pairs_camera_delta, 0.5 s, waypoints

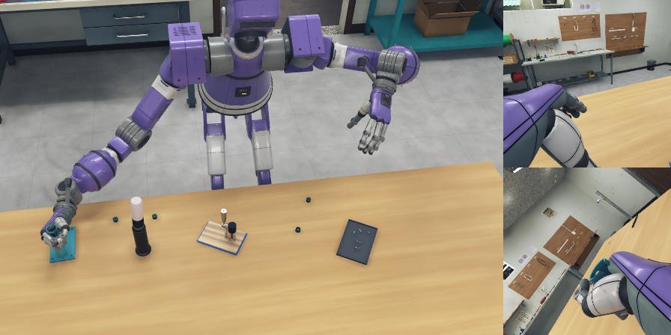R -522 223 1507, 65 55 -52, -76 45 -48, 0, tips 35 65 102, 21 41 64, 5 40 65, -10 38 59. L 288 -87 1465, -50 74 44, -13 -57 81, 96, tips 15 12 123, 21 -106 124, 4 -106 125, -13 -107 122. Base. Camera 1362, 3 -69 -72

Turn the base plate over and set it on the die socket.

R: position x=-1 y=+0 z=+0 rotation rx=+0.3 ry=+0.0 rz=-0.2 thumb thumb_x=+0 thumb_y=+0 thumb_z=+0 index index_x=+1 index_y=+7 index_z=-5 middle middle_x=+0 middle_y=+7 middle_z=-6 ring ring_x=+0 ring_y=+6 ring_z=-5 | L: position x=-157 y=-17 z=-48 rotation rx=-5.5 ry=+0.8 rz=+17.6 | base forward=+0 left=+0 turn_left=+0.0
